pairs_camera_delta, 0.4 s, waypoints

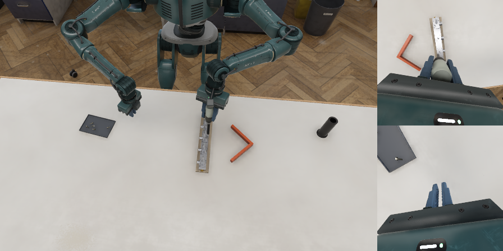R -261 -59 1180, -7 47 88, 48 -76 44, 9. L 79 -38 995, -9 70 71, -89 -37 26, 32. Base. Camera 1035, -3 -52 -86

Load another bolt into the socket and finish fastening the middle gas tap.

R: position x=-41 y=+15 z=-4 rotation rx=-3.4 ry=-3.9 rz=-25.1 grip=+1 | L: position x=+0 y=+0 z=-1 grip=-32
